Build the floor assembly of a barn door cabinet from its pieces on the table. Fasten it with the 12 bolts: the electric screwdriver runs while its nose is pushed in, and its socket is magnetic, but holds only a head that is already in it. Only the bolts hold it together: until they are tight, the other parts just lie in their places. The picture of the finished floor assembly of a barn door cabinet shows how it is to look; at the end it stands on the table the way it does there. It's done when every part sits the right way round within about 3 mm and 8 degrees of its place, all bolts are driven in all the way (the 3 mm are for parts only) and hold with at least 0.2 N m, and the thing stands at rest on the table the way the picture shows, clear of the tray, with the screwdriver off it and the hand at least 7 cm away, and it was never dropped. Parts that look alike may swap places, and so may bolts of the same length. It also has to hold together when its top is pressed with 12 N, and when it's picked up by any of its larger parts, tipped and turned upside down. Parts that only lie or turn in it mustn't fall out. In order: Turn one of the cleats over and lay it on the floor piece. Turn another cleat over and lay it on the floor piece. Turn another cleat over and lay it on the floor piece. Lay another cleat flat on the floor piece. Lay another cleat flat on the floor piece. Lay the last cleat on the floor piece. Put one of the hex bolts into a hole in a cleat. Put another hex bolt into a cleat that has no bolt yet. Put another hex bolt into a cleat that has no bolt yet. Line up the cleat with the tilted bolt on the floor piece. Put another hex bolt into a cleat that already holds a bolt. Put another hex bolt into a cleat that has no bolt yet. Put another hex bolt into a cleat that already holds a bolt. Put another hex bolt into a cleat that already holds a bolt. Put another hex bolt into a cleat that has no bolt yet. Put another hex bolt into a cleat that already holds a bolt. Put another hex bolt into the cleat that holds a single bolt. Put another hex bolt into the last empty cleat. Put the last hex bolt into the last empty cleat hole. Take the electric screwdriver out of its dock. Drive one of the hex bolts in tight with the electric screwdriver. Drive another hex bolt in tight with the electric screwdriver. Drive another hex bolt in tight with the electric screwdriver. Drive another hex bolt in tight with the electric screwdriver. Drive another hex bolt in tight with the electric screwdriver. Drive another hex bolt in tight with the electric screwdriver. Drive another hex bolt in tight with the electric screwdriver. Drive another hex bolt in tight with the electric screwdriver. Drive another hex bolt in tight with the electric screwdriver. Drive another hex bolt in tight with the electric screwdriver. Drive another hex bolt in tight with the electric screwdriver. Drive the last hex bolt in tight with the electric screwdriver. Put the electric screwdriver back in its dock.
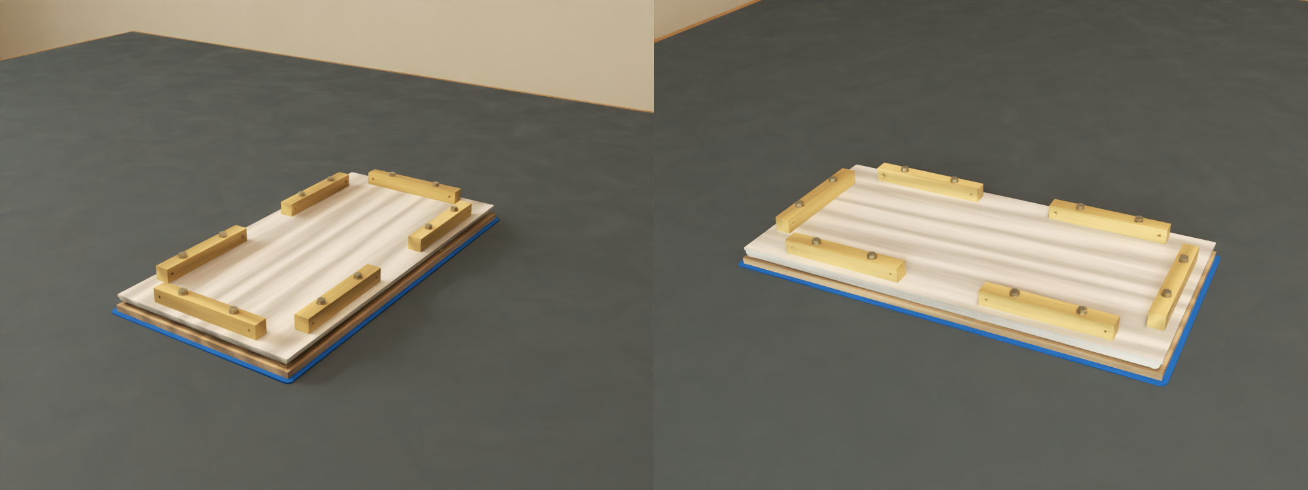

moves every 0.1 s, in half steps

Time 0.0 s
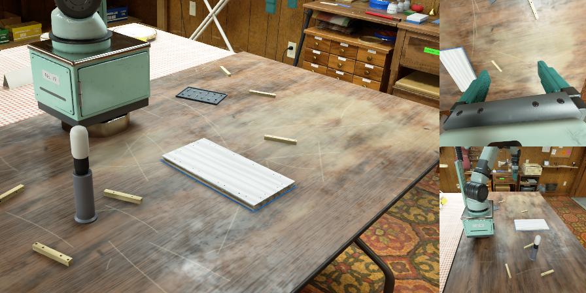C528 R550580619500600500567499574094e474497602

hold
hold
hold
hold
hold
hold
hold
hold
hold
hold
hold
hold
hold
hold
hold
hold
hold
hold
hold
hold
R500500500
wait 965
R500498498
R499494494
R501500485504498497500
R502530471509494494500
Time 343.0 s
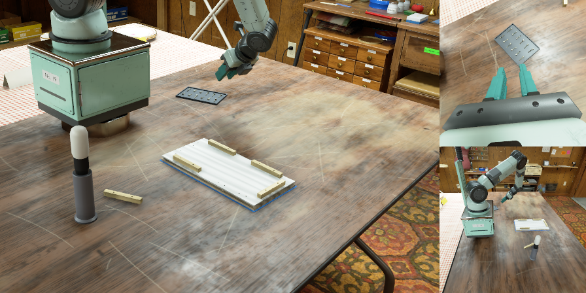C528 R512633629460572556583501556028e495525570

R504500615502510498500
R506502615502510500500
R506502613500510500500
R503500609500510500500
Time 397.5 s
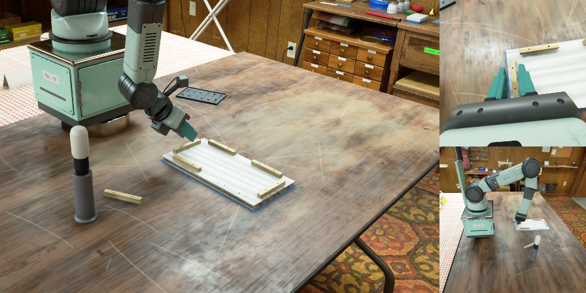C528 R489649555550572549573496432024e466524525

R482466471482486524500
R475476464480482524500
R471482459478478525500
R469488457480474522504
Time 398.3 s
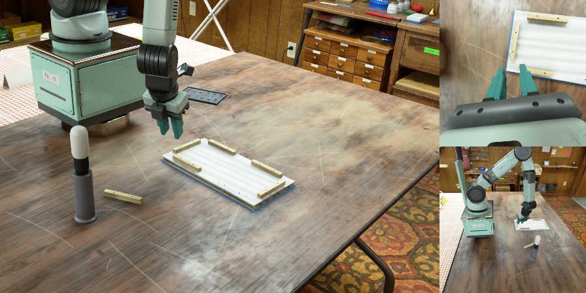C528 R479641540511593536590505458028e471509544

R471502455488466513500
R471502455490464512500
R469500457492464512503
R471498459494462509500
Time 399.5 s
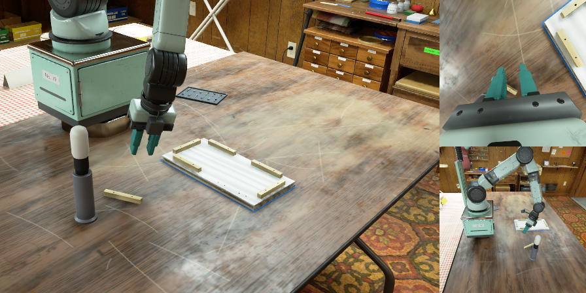C528 R463641516474594520592518534028e477515544

R477508468507464503500
R477508468508462500500e500518482
R479510463510462500500
R479510465510464500500
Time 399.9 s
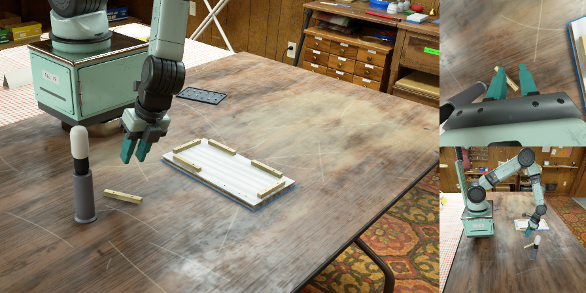C528 R457643508467593517578516561028e477519540

R480512471510464500500
R482512473510462500500
R485514474512464500500
R485518476512464498500
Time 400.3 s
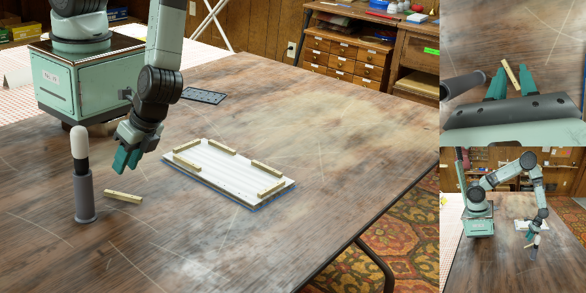C528 R454645502463592515561512578028e475522535

R488522480512466498500
R489524484512468498500
R493526487512472498500
R494528491508478498500
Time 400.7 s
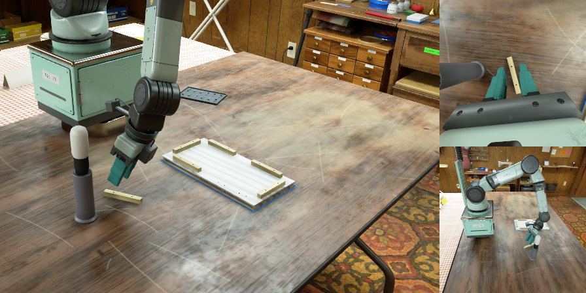C528 R452651498461591514539502592028e474526530

R499532496504488499500
R500530498502494500500
hold
hold
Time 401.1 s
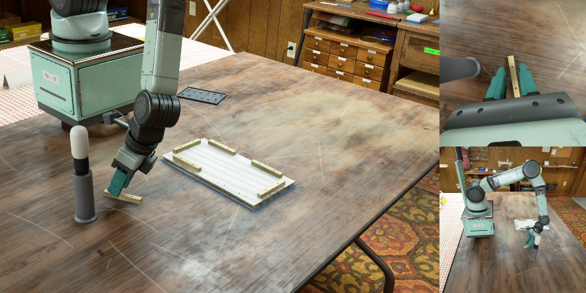C528 R451656497460591514533500594028e474531527

R502500500
hold
hold
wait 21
R500508500
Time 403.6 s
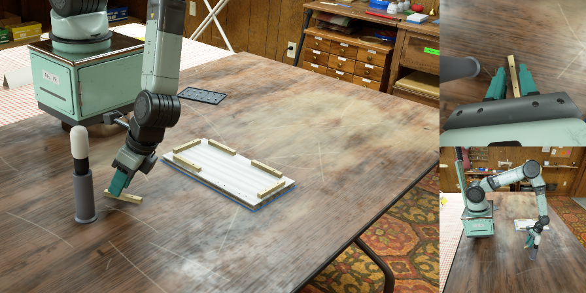C528 R451656497460591514533500594028e474531527

R500514498
R500516500
R500514502
R500508502
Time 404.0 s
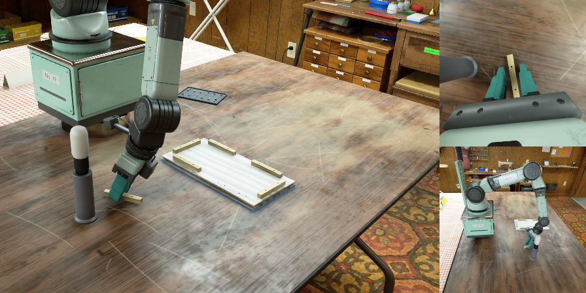C528 R451659497460591514533500594028e475533527

hold
R500500500500500500472
hold
hold
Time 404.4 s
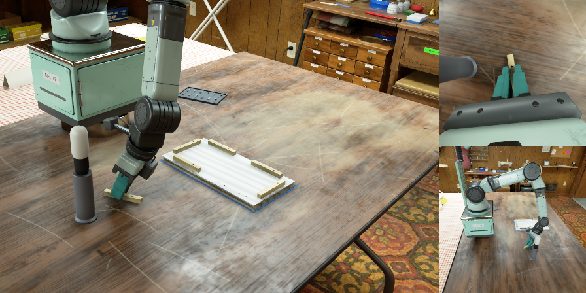C528 R451659497460591514533500594011e475534526

hold
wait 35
R502486500
R504468499
R514448499500506500500
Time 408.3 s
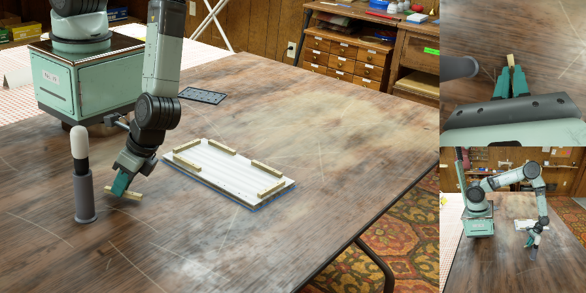C528 R452656497460591514533500594010e474531527

R527436503500512500500
R554438506498516500500
R579450509498518500500
R600470513500518500500
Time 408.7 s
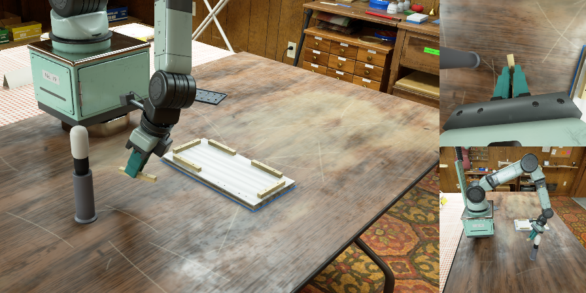C528 R462644499462591517542501591010e475523534

R603488514500518500500
R607498516500520500500
R609502515500520498500
R609506515500520498500e536540515
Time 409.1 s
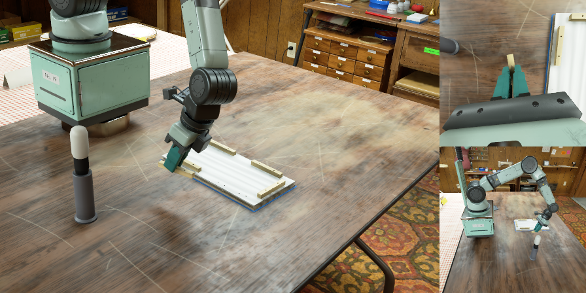C528 R484643502465591522554501584010e481528537

R611508515500520500500
R602512512500518500500
R596518510500518500500
R577528507500516500500
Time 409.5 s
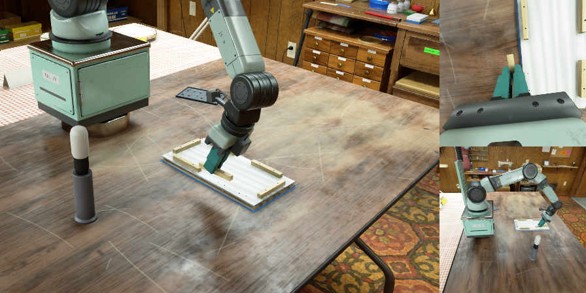C528 R506645505468591526565501576010e488539539

R559534509502512500500
R534536508
R514534507
R501524504
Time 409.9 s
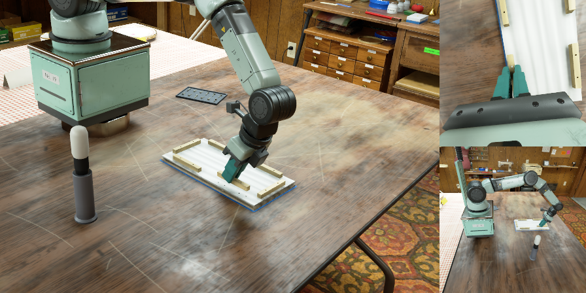C528 R514652506469591529569500572010e491549539

R498510502
hold
hold
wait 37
R500502500
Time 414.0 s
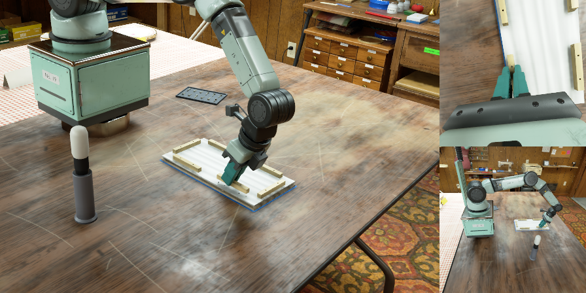C528 R514653507469591529569500572010e491550538

R500504500500502500500
R498506498
R498508498
R500508500
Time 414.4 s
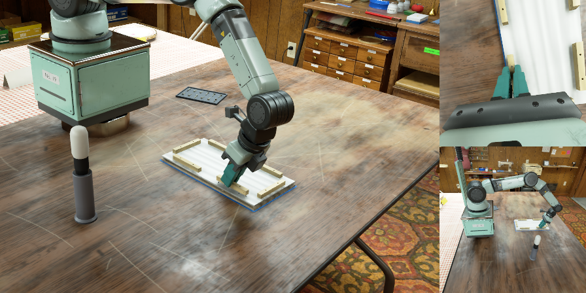C528 R514654506470591529570500572010e491550538

hold
R500502500
R500502500
hold
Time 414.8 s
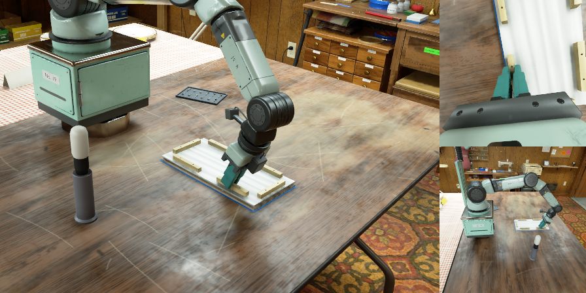C528 R514655506470591529570500572010e491551538

R498502500
R498504500
R498506500
R500506500
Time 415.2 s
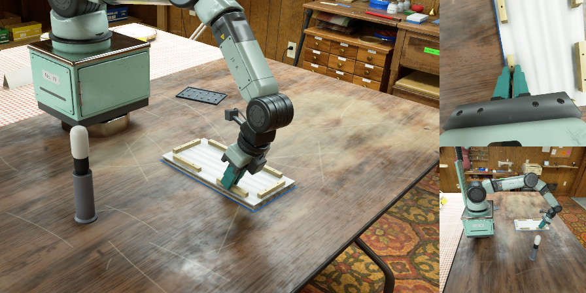C528 R514656507470591529570500572010e491551538

R498506498
hold
R498506498500500500500
R500500500
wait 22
R500500500500500500514
hold
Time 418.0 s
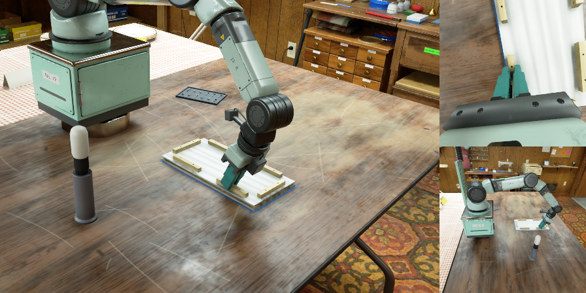C528 R514656507470591529570500572010e491552538

hold
hold
hold
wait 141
R500486498
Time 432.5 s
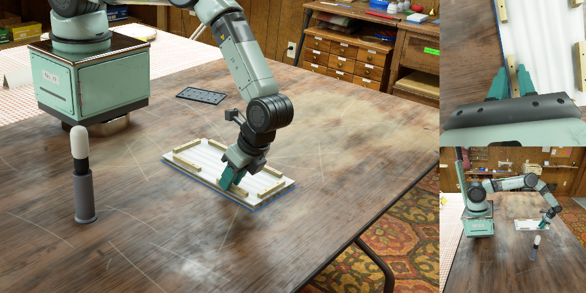C528 R514656507470591529570500572024e491552538

R500466500
R502444508498496498500
R502428520497488496500
R500424539495478493500
